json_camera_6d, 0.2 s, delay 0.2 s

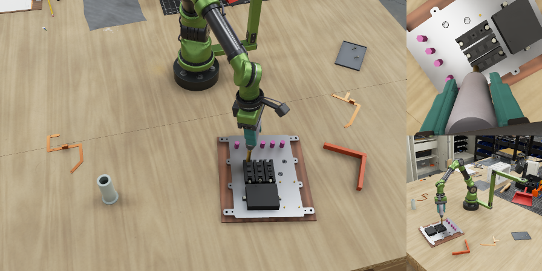R 139 -3 1083, 16 64 75, -34 75 -57, 39. Camera 1033, 0 -61 -79
{"arm": {"position": [0.139, -0.003, 1.083], "rotation": [0.927, 0.159, -0.339, -0.337, 0.748, -0.572], "gripper": 0.039}}

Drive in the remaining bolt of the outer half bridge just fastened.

{"arm": {"position": [0.140, 0.000, 1.087], "rotation": [0.928, 0.160, -0.336, -0.337, 0.746, -0.574], "gripper": 0.030}}
